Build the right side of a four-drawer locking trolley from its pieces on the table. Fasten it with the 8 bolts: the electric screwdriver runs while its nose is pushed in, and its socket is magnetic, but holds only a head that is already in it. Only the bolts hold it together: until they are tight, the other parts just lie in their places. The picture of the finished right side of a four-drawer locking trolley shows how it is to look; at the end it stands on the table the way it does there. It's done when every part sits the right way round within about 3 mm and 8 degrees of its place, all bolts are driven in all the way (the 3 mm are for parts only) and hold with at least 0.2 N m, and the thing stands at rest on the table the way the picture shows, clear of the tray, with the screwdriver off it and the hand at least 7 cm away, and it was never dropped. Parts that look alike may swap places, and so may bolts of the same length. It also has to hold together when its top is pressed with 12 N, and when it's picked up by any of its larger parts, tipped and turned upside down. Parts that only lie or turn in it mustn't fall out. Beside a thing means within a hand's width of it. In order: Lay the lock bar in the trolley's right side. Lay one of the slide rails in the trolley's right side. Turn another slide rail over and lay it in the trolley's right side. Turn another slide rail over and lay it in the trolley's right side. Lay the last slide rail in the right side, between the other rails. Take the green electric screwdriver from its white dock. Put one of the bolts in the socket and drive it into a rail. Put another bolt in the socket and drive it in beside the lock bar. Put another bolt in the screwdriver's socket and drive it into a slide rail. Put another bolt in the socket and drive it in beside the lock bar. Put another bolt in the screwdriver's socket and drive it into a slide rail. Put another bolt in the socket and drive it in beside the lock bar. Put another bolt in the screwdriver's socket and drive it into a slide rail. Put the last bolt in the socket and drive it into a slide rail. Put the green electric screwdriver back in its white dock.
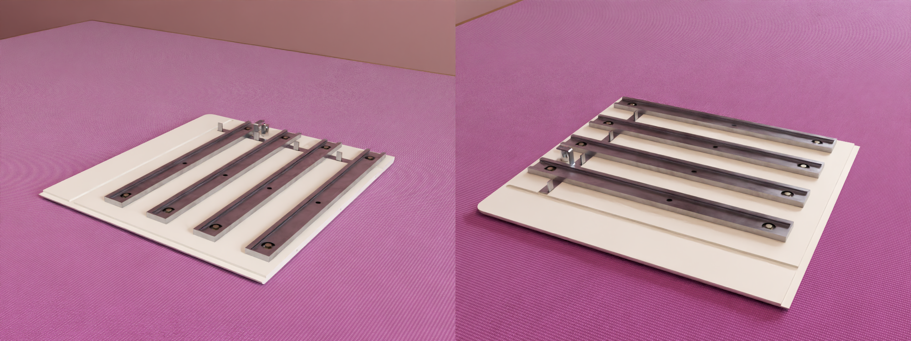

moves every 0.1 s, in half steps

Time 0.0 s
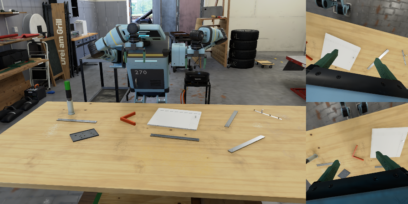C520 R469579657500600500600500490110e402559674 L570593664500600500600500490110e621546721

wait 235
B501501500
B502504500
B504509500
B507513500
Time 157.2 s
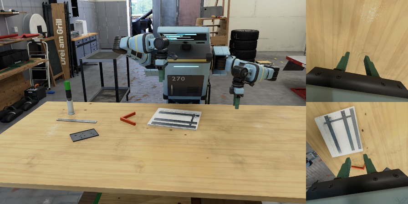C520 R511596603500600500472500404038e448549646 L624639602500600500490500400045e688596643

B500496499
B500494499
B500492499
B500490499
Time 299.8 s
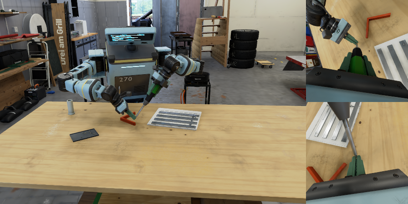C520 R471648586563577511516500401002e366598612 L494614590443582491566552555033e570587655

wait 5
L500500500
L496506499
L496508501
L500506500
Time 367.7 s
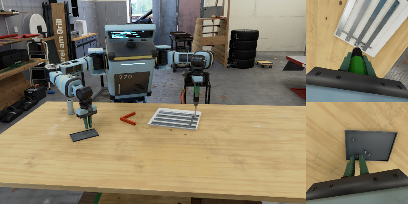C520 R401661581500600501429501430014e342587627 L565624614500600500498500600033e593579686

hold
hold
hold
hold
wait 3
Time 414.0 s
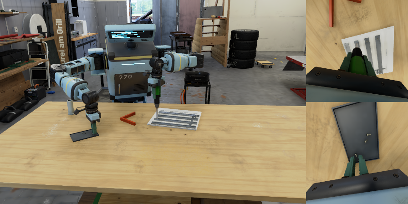C520 R411665573500600500449500586012e353586618 L503627617500600500569500572033e570577657

R500514500
R501510498
L500514500
hold
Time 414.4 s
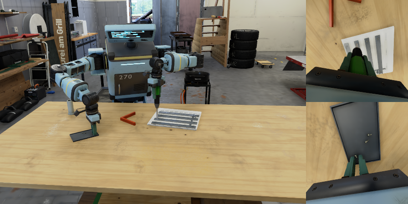C520 R411666573500600500449500586012e354587618 L503628617500600500569500572033e570578656

L500514500
L500516500
hold
hold
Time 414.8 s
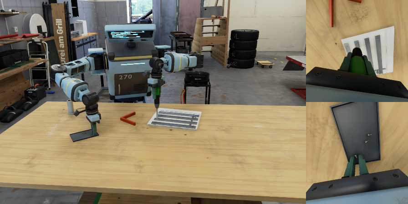C520 R411666573500600500449500586012e354587618 L503628617500600500569500572033e570578656

L501516498
hold
hold
hold
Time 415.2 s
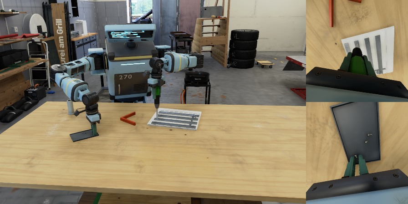C520 R411666573500600500449500586012e354587618 L503628617500600500569500572033e570578656

hold
hold
hold
hold
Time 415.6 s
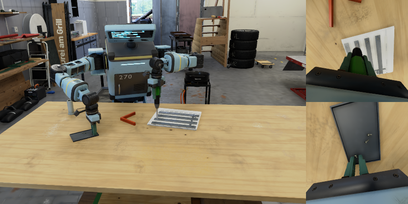C520 R411666573500600500449500586012e354587618 L503628617500600500569500572033e570578656

hold
hold
hold
hold
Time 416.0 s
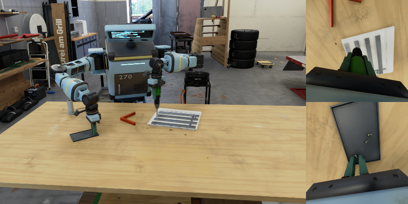C520 R411666573500600500449500586012e354587618 L503628617500600500569500572033e570578656

hold
hold
hold
hold
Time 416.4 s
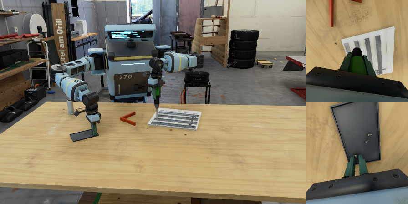C520 R411666573500600500449500586012e354587618 L503628617500600500568500573033e570578656

hold
hold
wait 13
R500502500500500500495
hold
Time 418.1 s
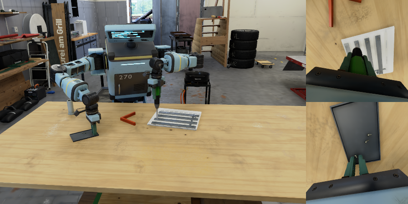C520 R411666573500600500449500586012e354587618 L503628617500600500569500572033e570578656

hold
hold
R501502498500500500495
hold
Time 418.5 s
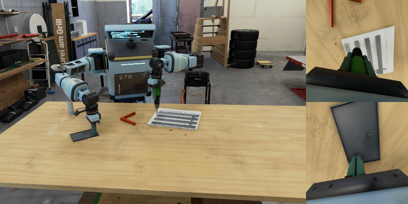C520 R411666573500600500449500586002e354587618 L503628617500600500569500572033e570578656

R501500498
R501490498 L501504498
R503476499e497482501 L501492498
R503470499 L501470496499500502500
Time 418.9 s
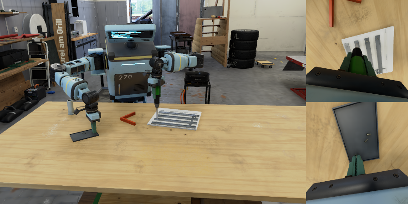C520 R411663573500600499449501586002e353585618 L503627617500600501569500572033e570577656

R500472500 L503450491497500508500
R500482500 L503430474495500519500
L503428456495500532500
L507428434493500544500e521502518
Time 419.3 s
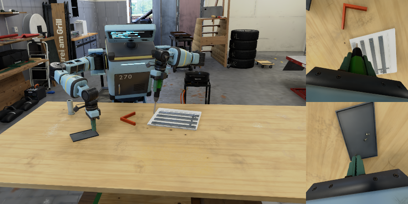C520 R411660573500600500449501586002e353583619 L504613610482598497568514572033e572575659

L510430421492500552500
L513432424490500552500
L510440436491500543500
L506454455493498531500
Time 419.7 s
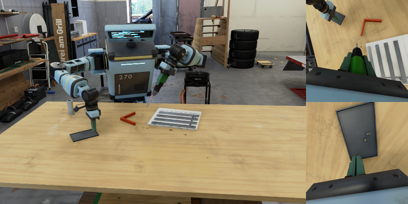C520 R411660572500600500449500586002e353583619 L506600596451587492559539570033e574578660

L501474473497500520500
L502488488498500510500
hold
hold
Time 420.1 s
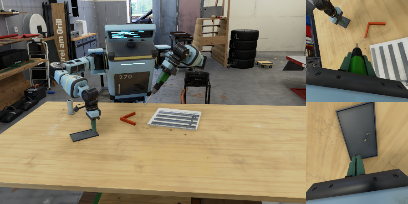C520 R411660572500600500449500586002e353583619 L507597592443582491555546570033e574580660

hold
hold
L500498500
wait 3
R502498501501496498500 L497500501
R506496502501490496500 L492506499
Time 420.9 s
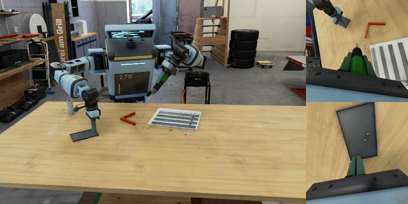C520 R411660573501600500448501586002e353583619 L506597592443582491555546570033e574580660

R516492504500478494500 L484518496
R527486508499460491500 L474532495
R539478510498446487500 L468542495e490514492
R547474513498436482500 L468544495
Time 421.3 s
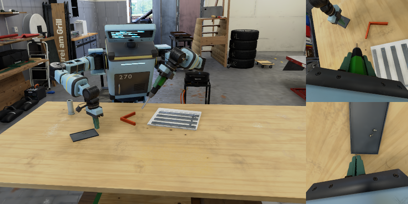C520 R417657574507600501427505568002e353583619 L501604591443582491555546570033e572583658

R551474512494430481500 L472538496
R551474512492428480500 L477530498
R552470510490426480500 L484518498
R551472512488428481500 L490512498
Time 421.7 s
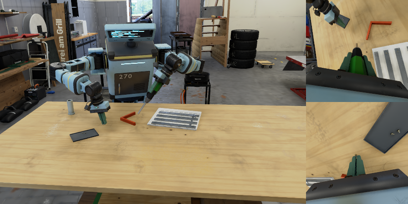C520 R428651576521598503404520521002e354583618 L496611590443582491555546570033e570586657

R553474513484430479500 L494506500
R553474513482430479500
R553478513480430478500e511504493
R555486512478430477500
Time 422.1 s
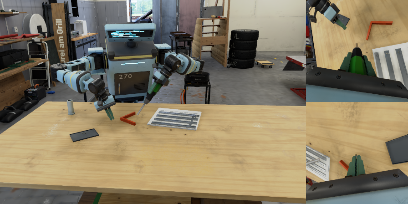C520 R440646579534594505412533467002e356584617 L495612590443582491555546570033e570586656

R556494510477432477500
R556502510474434478500
R559506513470434476500
R558508515468434476500
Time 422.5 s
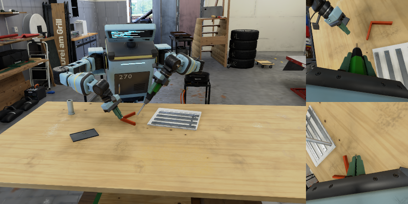C520 R452645581546588508447535423002e360589615 L495612590443582491555546570033e570586656

R557510514466436475500
R555510513464438476500e517524493
R551508512464442476500 Le502496501
R547506511467448480500
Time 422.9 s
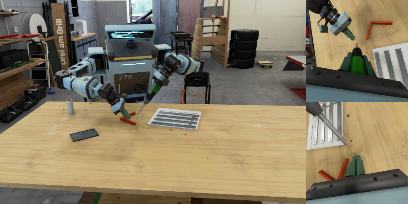C520 R464648585557582510493517402002e364595614 L495612590443582491555546570033e570587656

R538504507473460482500
R527506508481474487500
R514502503489486494500
R506500500494494498500
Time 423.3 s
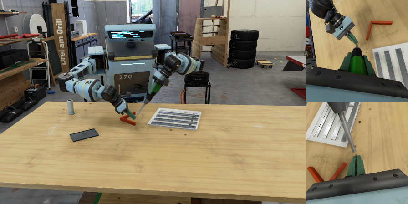C520 R471648586562577511516501401002e367598613 L495612590443582491555546570033e570586656

hold
R499498502
hold
hold
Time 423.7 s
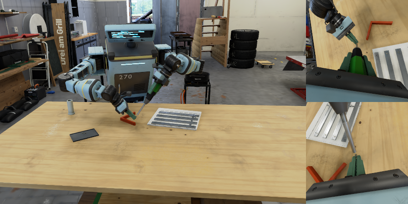C520 R471648586563577511517500401002e367598613 L495612590443582491555546570033e570586656

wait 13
L500498500
L496502499
L494508498
L494508500
L494506500
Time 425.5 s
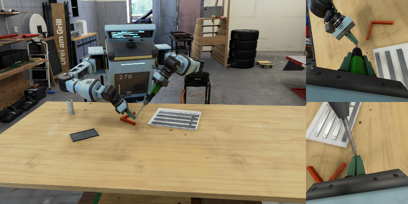C520 R471648586563577511517500401002e367598613 L494613590443582491555546570033e570587656

L494506500
L496506499497504501500
L498504499482528498500
L497502501463552495500
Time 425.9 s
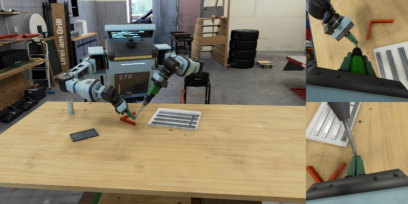C520 R470649586562578511516500401002e367598613 L493615590443582491561549562033e569588656

L499500502456562493500
L499500502454564492500e498506499
L500502500455564494500
L498502499455564494500
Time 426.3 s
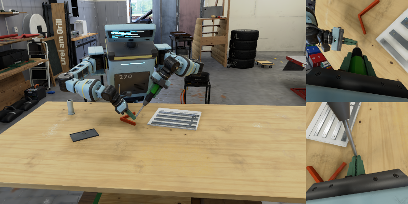C520 R471648586562578511516500401002e367598614 L494614590443582491581557510033e569590656

R502498501 L497502501454566492500
L499498502460558494500e499502497
L499498502485522499500
L499498502510486502500
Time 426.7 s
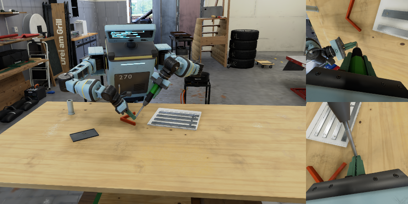C520 R471648586562577511517500401002e367599613 L494615590443582491579551467033e568591655

L500494500514480503500
L502494501
hold
hold
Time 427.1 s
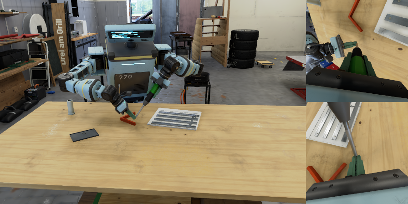C520 R471648586563577511517500401001e367598613 L494614590444582490581553478033e569590655

hold
hold
hold
hold
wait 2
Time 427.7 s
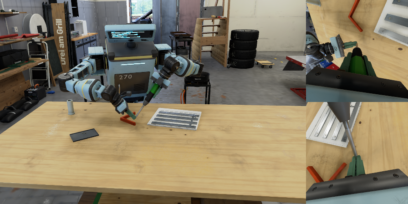C520 R471648586563577511517500401001e367599613 L494614590443582490581554477033e568590655

hold
hold
hold
hold
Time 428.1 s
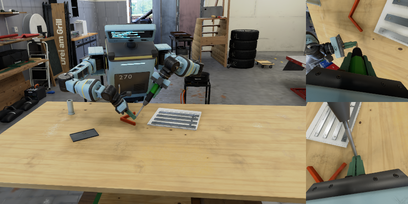C520 R471648586563577511517500401001e367599613 L494614590444582490581553477033e568590655

hold
hold
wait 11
R500502500500500500515
R500502500500500500513
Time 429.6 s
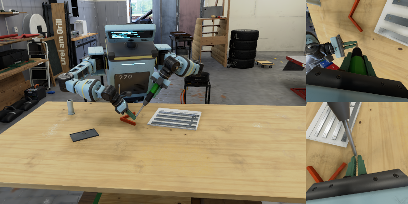C520 R471648586563577511517500401014e367599613 L494614590443582491581554477033e568590655

hold
hold
R498498499 L502498501
R492496499 L508494501
R480492497501502503500 L518488502503498499500
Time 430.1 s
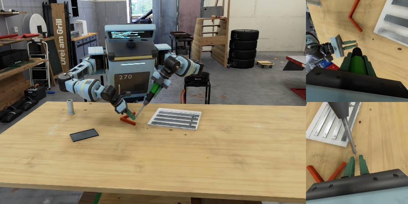C520 R470648586563577511517500401014e366599614 L494614590443582491581554477033e569590656

R458494493505508508500 L540484506507490492500
R436496490507514515500 L562488510511484487500
R413504488511522523500 L586496516517476483500
R397510484514530531500 L604502518521470478500e534470529
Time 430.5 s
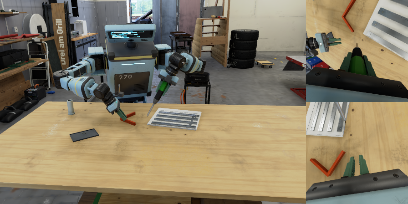C520 R454648583553585509502509400014e359595616 L510612593454589492589545495033e573587659

R390514481515534535500 L608506518520466473500
R390516481513536534500e464470517 L608510518518464473500
R390514481510538536500 L612510519517462472500
R390512481509538535500 L615504518517462472500
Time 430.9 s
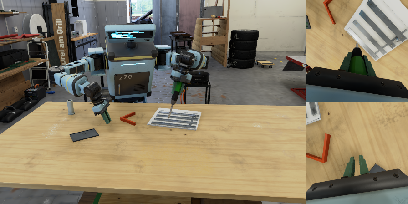C520 R430651579531595505472514405014e351589620 L534615597476597495593525526033e580582666

R392512482507540534500 L613500515515462471500e520474526
R392516482502540535500 L607504515510462472500
R398518482501536532500 L591512514507468475500
R409522486501532528500 L571522511507476481500
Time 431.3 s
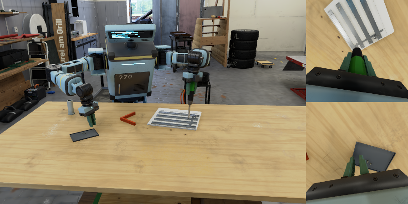C520 R407655575509600502444506417014e345587624 L556617600496600499586504550033e584578671

R434526489499524521500 L545528506504484489500
R458526491499516515500 L523530502500492494500
R479520494 L508524503
R492514499e500498500 L501514503
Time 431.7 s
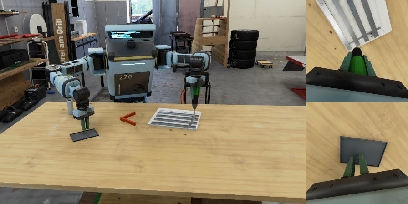C520 R399659573500600501435501424014e344588625 L561623600500600500584500555033e585580673

R497508501 L500504500500500500500
hold
hold
hold
hold
hold
hold
hold
R500500500
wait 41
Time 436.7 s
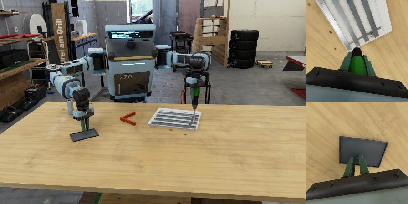C520 R399660574500600501436501423014e344587625 L561624600500600500584500555033e586581673

R500504500 L497500501
R500508500 L497504501
R500514500 L497508501
R501518498500502500500 L499510502
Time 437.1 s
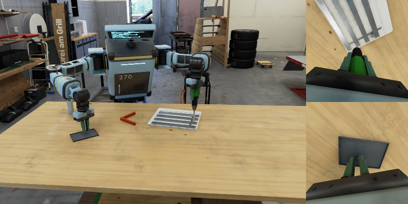C520 R399663573500600501436501424014e344588625 L560625600500600500584500555033e586581673

R499520497 L499508502
R498518499 L502506501
R498514499 L502508501
R500510500
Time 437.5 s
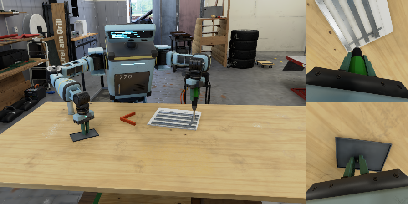C520 R399666573500600501435501424014e345589624 L560626601500600500584501555033e586582673

hold
hold
R500500500500500500486
hold
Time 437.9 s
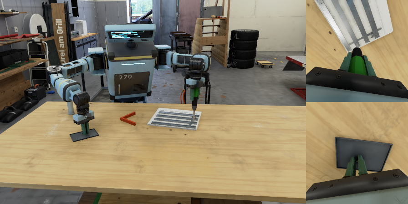C520 R399666573500600501435501424009e345590624 L560626601499600500584501555033e586582673

hold
hold
R502500501
R506498502
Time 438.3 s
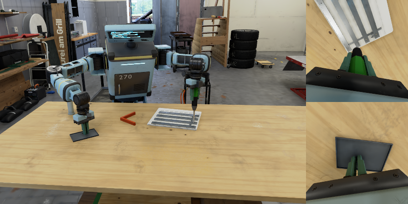C520 R399666573500600501435501424006e345590624 L560626601499600500584501555033e586582673

R509498503
R516498504
R519498505
R515500505
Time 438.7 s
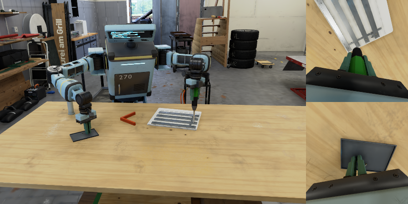C520 R402666575500600501435501424006e346590624 L560626601499600500584501555033e586582673

R509502503500500500514
R504502501500500500507
hold
hold
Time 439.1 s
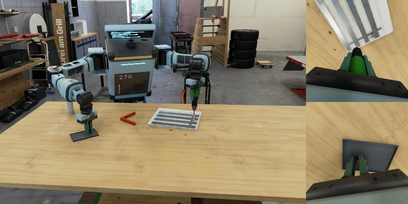C520 R403666575500600501435501424013e346590623 L560626601500600500584500555033e586582673

R500498500
R500490500
R497482503
R488478510
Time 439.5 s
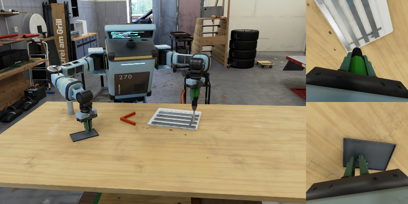C520 R402663576500600501435501424013e346589624 L560626601499600500584501555033e586582673

R482480515500500500503
R484484514
R488488509500500500497
R494494504
